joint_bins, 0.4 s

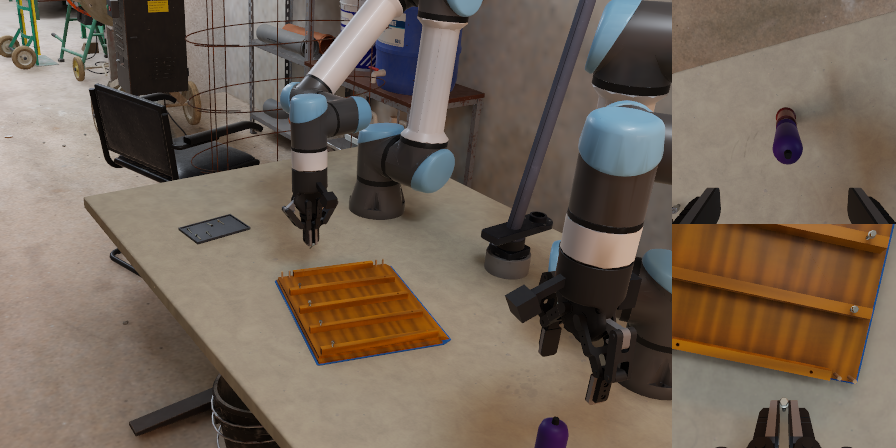R joints 9 -5 135 132 84 102, 401 -206 857, 1 10 -99, 100 -6 0, 6. L joints -34 0 97 98 90 -49, 543 581 1056, 0 0 -100, -26 -97 0, 85. Camera 1157 989 1547, -51 -75 -43, -83 55 4

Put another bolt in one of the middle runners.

146 129 140 162 84 164 1 128 128 128 128 128 128 255
